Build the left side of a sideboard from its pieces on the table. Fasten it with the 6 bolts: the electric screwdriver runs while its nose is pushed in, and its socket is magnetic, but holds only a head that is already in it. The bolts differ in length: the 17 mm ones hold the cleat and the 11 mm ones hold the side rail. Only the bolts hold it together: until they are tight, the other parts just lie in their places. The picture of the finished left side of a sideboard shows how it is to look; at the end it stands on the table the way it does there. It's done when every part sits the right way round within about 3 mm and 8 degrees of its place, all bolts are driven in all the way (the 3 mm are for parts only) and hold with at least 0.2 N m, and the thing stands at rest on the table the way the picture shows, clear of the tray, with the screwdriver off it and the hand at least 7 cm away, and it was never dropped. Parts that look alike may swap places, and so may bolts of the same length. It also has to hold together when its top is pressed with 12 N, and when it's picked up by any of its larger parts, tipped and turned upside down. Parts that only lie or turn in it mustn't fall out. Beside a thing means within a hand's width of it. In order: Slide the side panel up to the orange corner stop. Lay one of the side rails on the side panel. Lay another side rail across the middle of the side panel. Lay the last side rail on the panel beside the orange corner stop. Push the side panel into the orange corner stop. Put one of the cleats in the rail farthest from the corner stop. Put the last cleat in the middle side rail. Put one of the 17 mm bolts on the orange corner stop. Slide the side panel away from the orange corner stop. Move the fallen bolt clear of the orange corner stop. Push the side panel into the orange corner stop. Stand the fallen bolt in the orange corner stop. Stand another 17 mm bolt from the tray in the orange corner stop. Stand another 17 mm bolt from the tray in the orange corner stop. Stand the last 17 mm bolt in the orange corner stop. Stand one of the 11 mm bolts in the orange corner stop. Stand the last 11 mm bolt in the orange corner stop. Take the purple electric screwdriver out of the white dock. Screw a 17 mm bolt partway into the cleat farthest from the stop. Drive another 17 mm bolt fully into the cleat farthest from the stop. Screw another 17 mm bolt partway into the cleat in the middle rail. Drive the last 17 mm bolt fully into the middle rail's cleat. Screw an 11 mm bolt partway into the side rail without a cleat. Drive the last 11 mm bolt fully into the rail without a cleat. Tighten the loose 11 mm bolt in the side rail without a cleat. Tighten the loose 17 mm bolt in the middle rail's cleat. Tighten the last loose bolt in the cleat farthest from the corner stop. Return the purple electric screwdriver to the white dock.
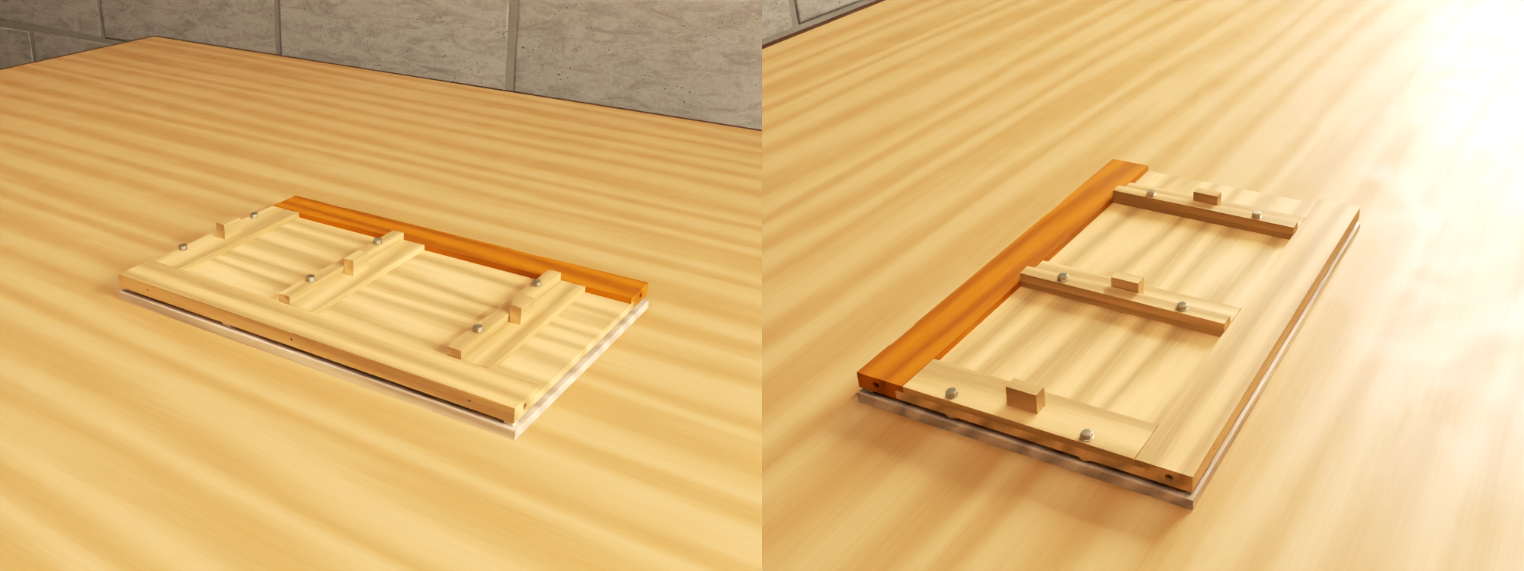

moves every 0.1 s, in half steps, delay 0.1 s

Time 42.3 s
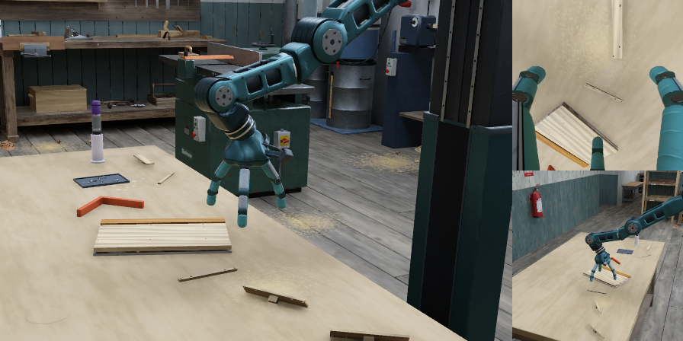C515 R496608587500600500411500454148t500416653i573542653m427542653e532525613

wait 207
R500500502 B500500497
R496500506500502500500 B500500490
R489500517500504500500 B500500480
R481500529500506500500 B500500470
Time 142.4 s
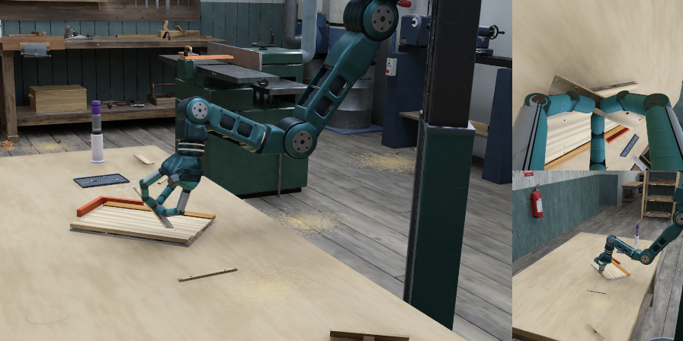C515 R444625635445582511440451564010t500487635i511507635m488507635e525587661

R517514567477566477500
R521514559475564477500
R525514551477560479500
R526512545479554479500
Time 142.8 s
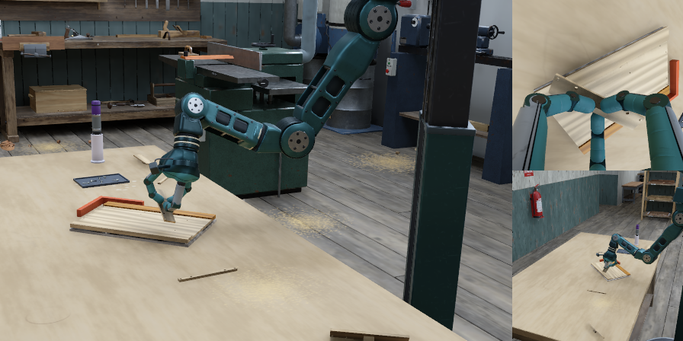C515 R449628648466593517472473592010t500487635i511507635m488507635e525588667

R526512537479550479500
R524514531479548479500
R521520525481542481500
R521528521481538483500
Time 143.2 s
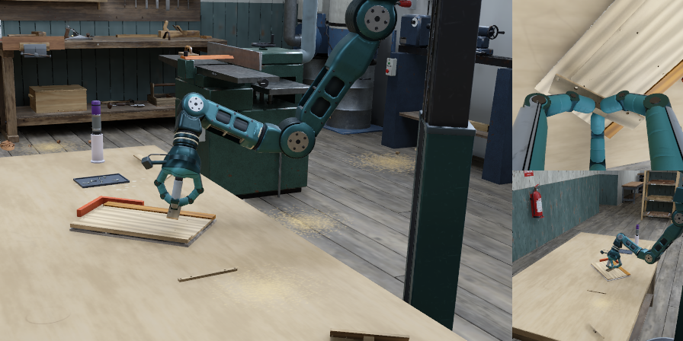C515 R454631655487598511505489599010t500487635i511507635m488507635e526589673

R519532517483532485500
R515532511487526489500
R508526508492518492500
R504516504496510496500
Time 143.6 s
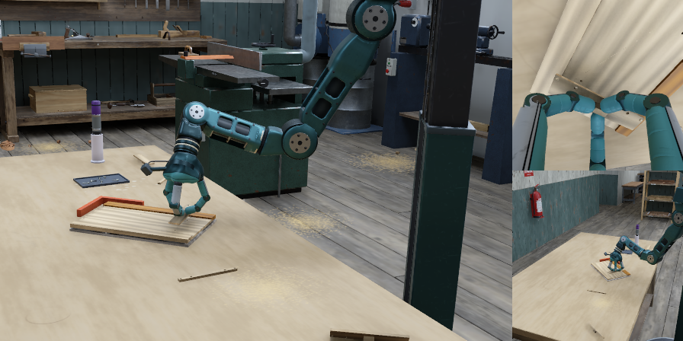C515 R458637658498600502526499597010t500487635i511507635m488507635e529591676

R502508502498504498500
hold
hold
hold
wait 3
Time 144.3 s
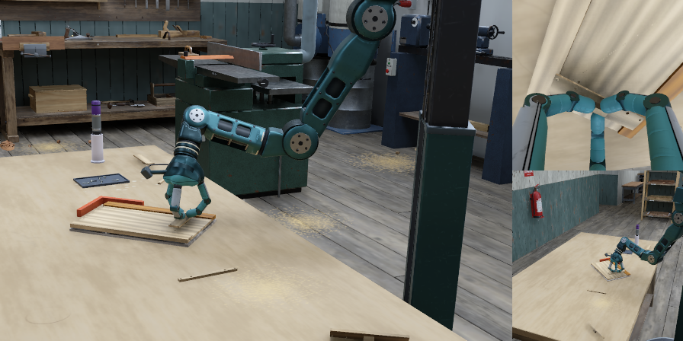C515 R459639659500600500528500596010t500487635i511507635m488507635e529591677

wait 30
R500500500498500500500
R500504498496500500500
R502510498494500500500
R502514498494500500500
R500514500494500500500
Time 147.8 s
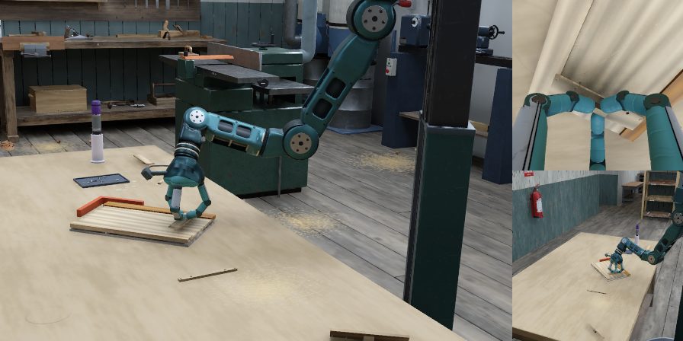C515 R459640658500600497528503596010t500487635i511507635m488507635e529591677

R500510500
R500506502
R502504504
R502502504
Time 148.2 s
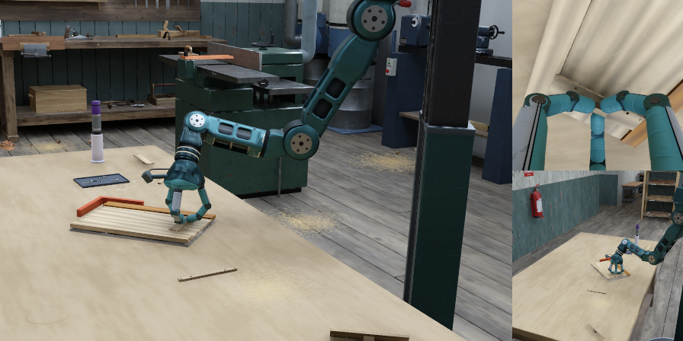C515 R459642658499600495528505596010t500487635i511507635m488507635e530591678

R502502504
R500502504502500500500
R500504502504500500500
R500506500506500498500
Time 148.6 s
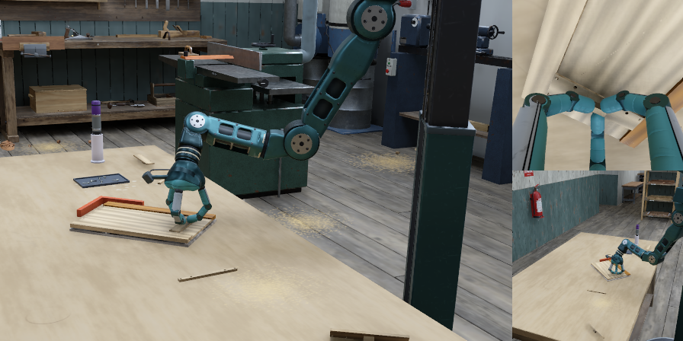C515 R459643659499600496528504596010t500487635i511507635m488507636e530591678

R500506500506500498500
R500504500t500501499
R502502498504500500500
R504502498
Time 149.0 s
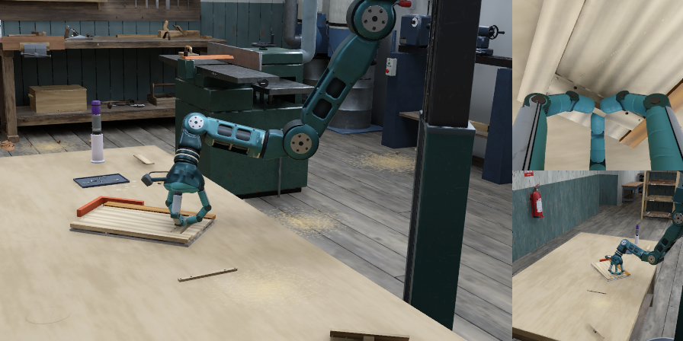C515 R459644659500600500528500596010t500487635i511507635m488507636e530591677

R504502498
hold
R502502500
R500502500
R498502500
R496500500
R496500500
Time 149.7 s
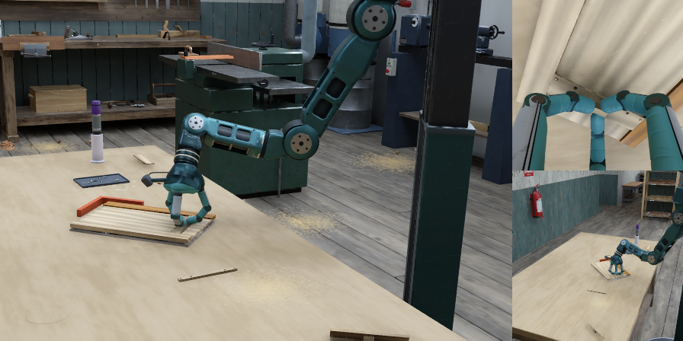C515 R459644659501600501528499596010t500487635i512507635m489507635e529591677

Rt500501500m502499499
R500500500i498499499
R502500498
hold
R502502498i497498499m503498499
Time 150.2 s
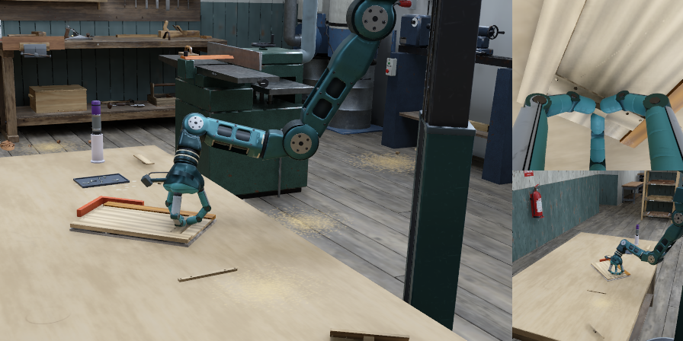C515 R459644659500600501528499596009t500488635i511506635m489506635e529591677

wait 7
Ri498499498m502499498
Rt500497501i500500499m499501499
Rt500494501i504502500m495503500
Rt500492502i506503501m494504501
Rt500494501i506503501
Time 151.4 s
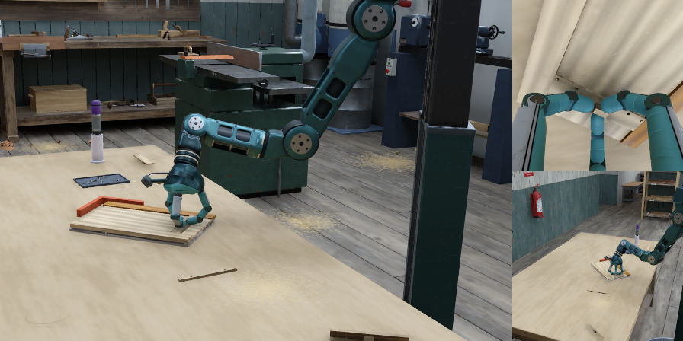C515 R459644658501600501528499596014t500484635i513508635m487508635e530591677

Rt500496501
R500500500t500497501
hold
Rt500497501m498501500
Rt500497501
R500496500
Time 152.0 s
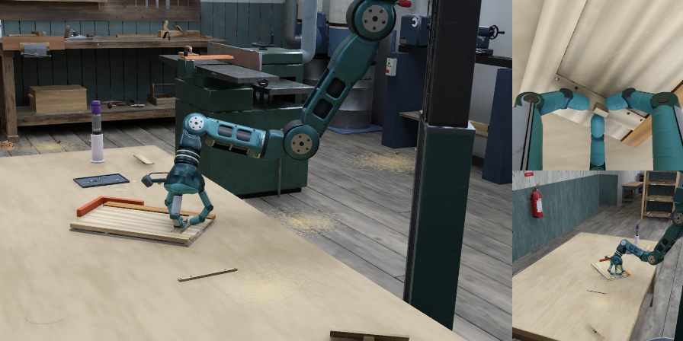C515 R459644658501600501528499596024t500479636i518510636m483510636e530591677

R500488500
R500474500t500500501
R500452500t500502500
R498442500
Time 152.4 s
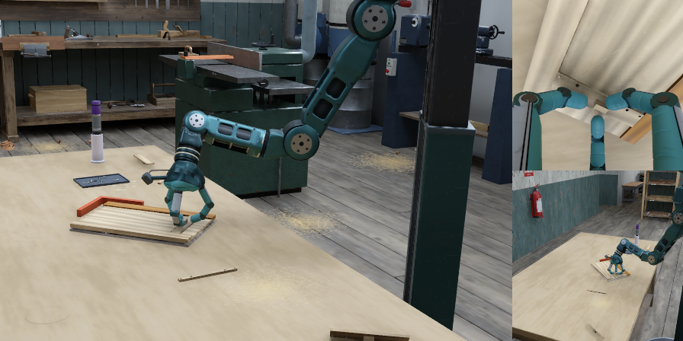C515 R459641658501600501528499596027t500477637i518510636m481511636e530591677

R498446500
R500462500
hold
R500496500
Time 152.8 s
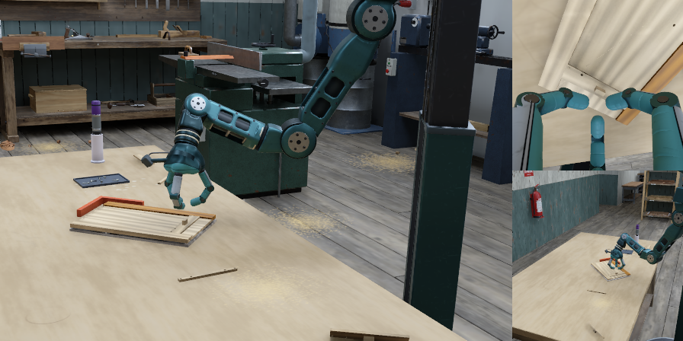C515 R459631658500600501528499596026t500479637i518510636m481511636e528590677

hold
hold
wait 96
R496498498500496502500
R490496493502490506500
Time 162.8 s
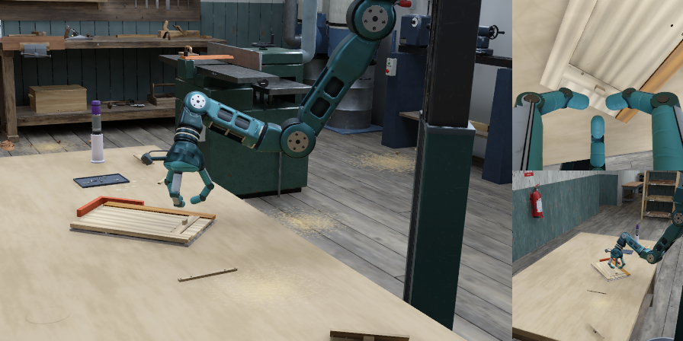C515 R459630658501600501528499596026t500479637i518510636m481511636e527590677

R483494487507484512500
R477492481509476516500
R469488476511470521500
R464486468513464523500
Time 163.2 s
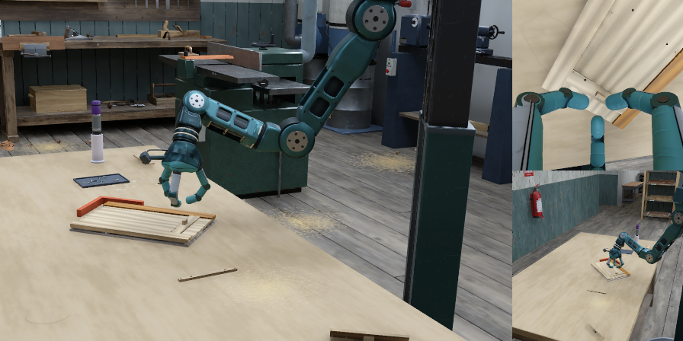C515 R456629656493600504517497598026t500479637i518510636m481511636e526589675

R460486462513460525500
R460484458513458527500
R460482452513456529500
R461482444516454531500
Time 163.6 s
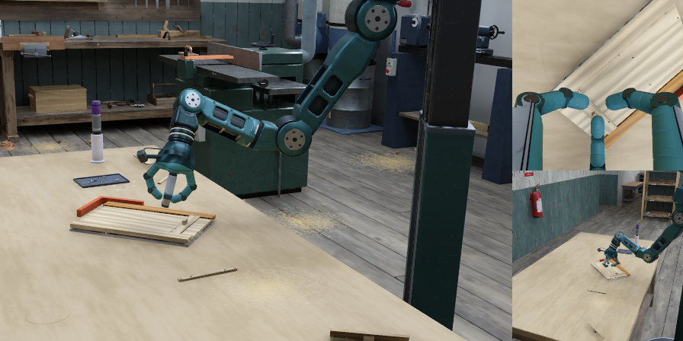C515 R447626649473596509491488599026t500479637i518510636m481511636e524587671

R463480436516450531500
R464478428516446533500
R466474420516444533500
R472474411516442535500
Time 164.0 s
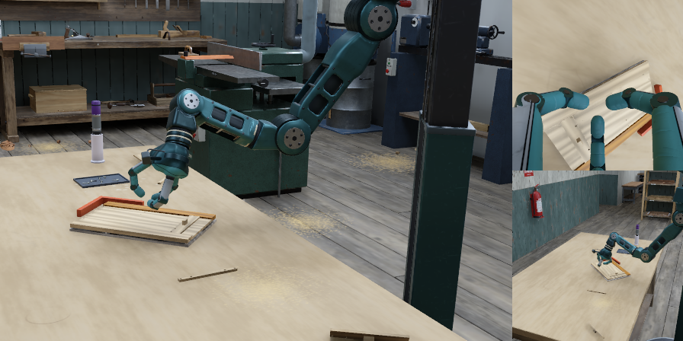C515 R438621635449586505461472588026t500479637i518510636m481511636e522585665

R477470407516442535500
R485472405516442533500
R493474402516442533500
R499476402516444531500
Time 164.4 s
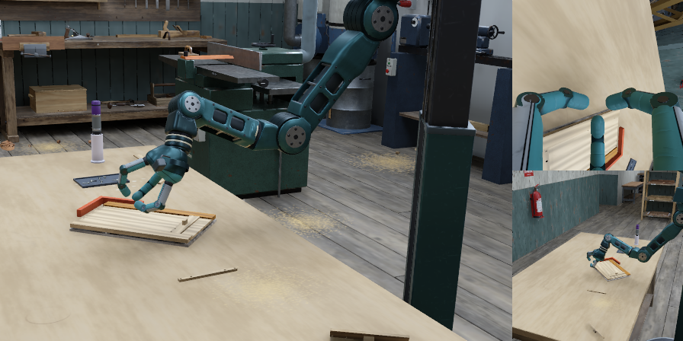C515 R433615615431571489439450561026t500479637i518510636m481511636e521583658

R507476404516446531500
R513474403513446529500
R521474403513446529500
R527472405513446529500
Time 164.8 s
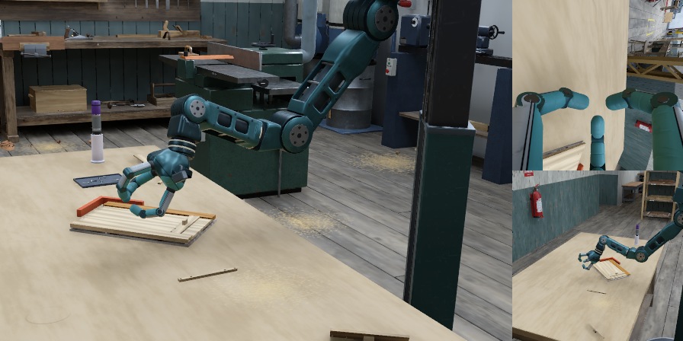C515 R434610594425557466434430528026t500479637i518510636m481511636e521581650

R535474406513446527500
R540474410513448527500
R544476414513448527500
R548478416513448527500
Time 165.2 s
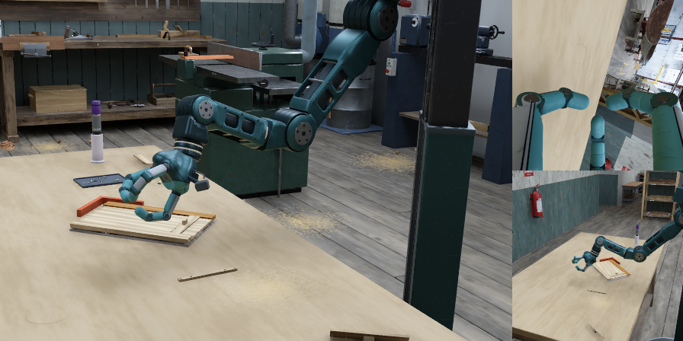C515 R441604573432546443446416497026t500479637i518510636m481511636e522578644

R554478417513448527500
R560482419513448527500
R564484423515448525500
R568486427515448525500
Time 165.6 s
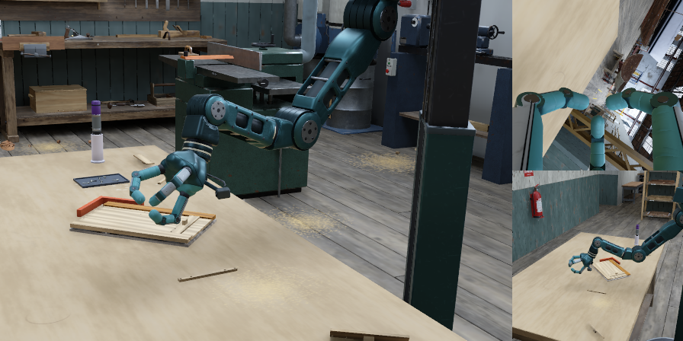C515 R453599555449541425470409472026t500479637i518510636m481511636e524576637

R573488430513446527500
R579490434513446527500
R581492438515446527500
R583494442515444529500
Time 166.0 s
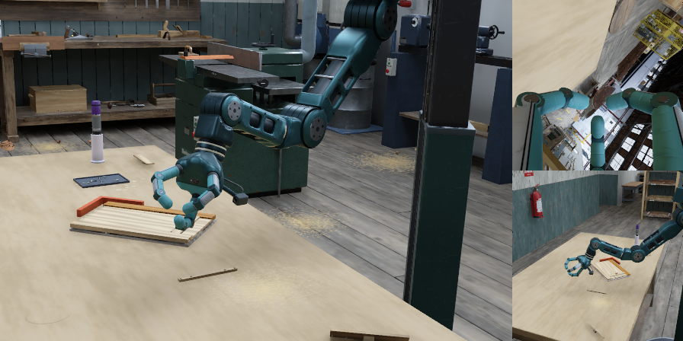C515 R469597540472542413502410456026t500479637i518510636m481511636e527573631

R585494446515444529500
R588496452515442529500
R592496455518440531500
R592496461518440531500
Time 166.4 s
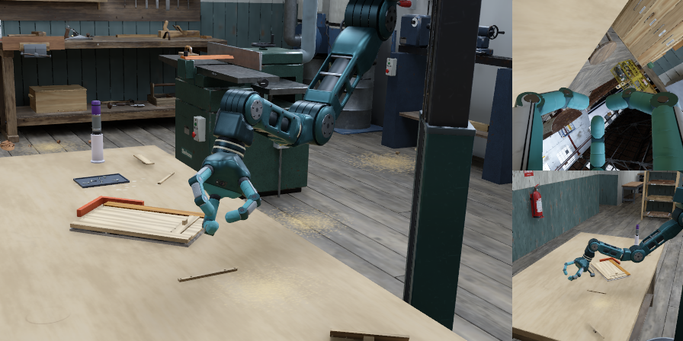C515 R488596528499549413539420455026t500479637i518510636m481511636e532570624

R595496467518440533500
R595496473520438533500
R593496479520436533500
R587494486520438533500
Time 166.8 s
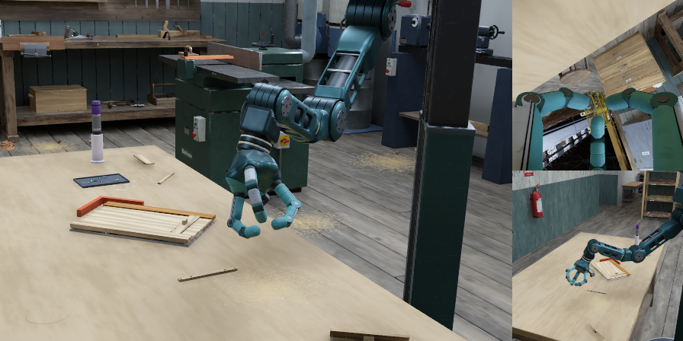C515 R508596522522562425573439471026t500479637i518510636m481511636e537566617

R584496492520438535500
R578494494518440535500
R570496497518442533500
R564496499518444533500
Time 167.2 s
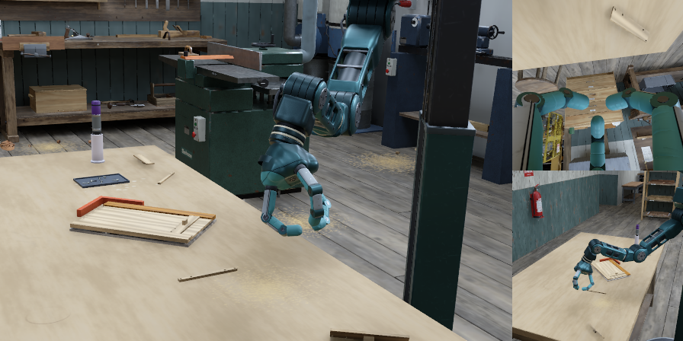C515 R526595520533579448592462502026t500479637i518510636m481511636e545562610

R556496501518446531500
R552494503515450529500
R546492506515454529500
R540490506515456527500
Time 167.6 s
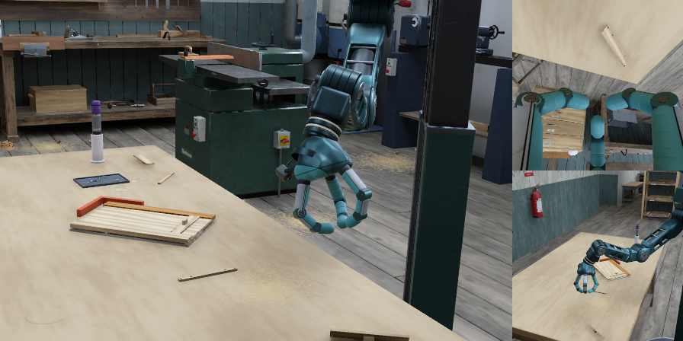C515 R539595521529591472592481535026t500479637i518510636m481511636e552557605

R534490504513458527500
R532490502513460525500
R530492503513462525500
R524492501511466523500
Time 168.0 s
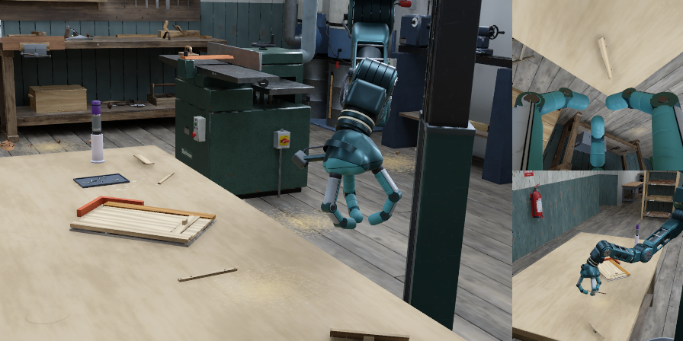C515 R546593522516598489579494561026t500479637i518510636m481511636e559554602

R522496503509472520500
R516494501507478516500
R510496502504484510500
R506498502504490506500
